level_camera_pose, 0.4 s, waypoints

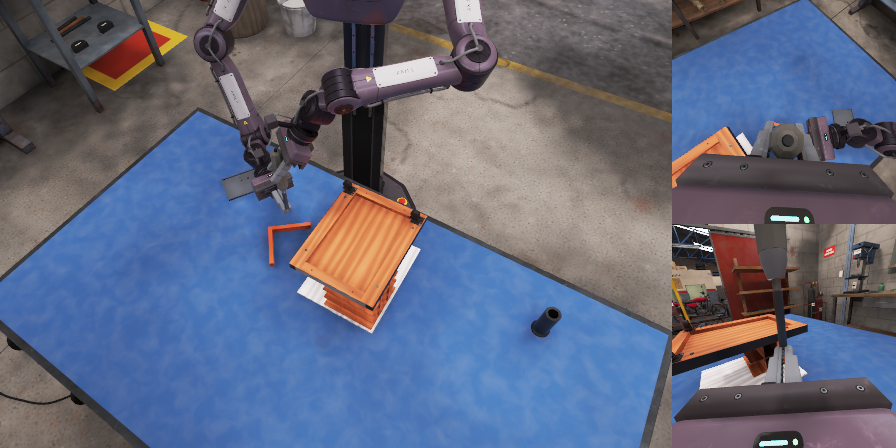R -176 1010 747, 46 3 -89, -89 0 -46, 2. L -182 847 735, -57 81 -17, -28 1 96, 29. Base. Camera 1186, -3 83 56, 100 4 0
R456752437546503411411500454002 L454712434443581483472501596029 B500500500

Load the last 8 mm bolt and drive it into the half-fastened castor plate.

R456752437546503411411500454004 L454711434443581483472501596000
